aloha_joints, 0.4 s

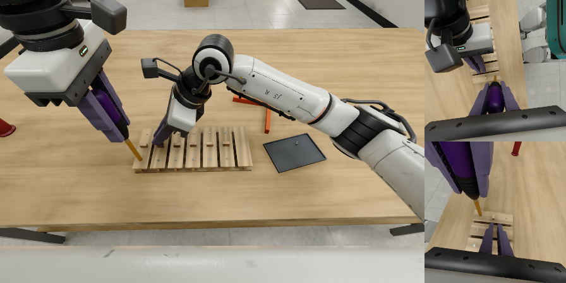R joints 67 10 -67 97 -105 77 -12, 413 142 57, -1 56 -83, 100 0 -1, 11. L joints 88 45 -61 120 103 -114 -12, 360 184 162, 0 0 -100, -100 1 0, 31. Torso joints 226. Base. Camera 143 0 425, 58 0 -82, 0 -100 0
[1.534, 0.777, -1.062, 2.095, 1.798, -1.995, -0.218, 0.24, 1.164, 0.174, -1.167, 1.687, -1.834, 1.337, -0.202, 0.09, 0.226, 0.000, 0.000, 0.000]

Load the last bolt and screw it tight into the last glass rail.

[1.598, 0.787, -1.115, 2.083, 1.830, -1.966, -0.224, 0.00, 1.164, 0.178, -1.167, 1.691, -1.834, 1.340, -0.201, 0.09, 0.229, 0.000, 0.000, 0.000]
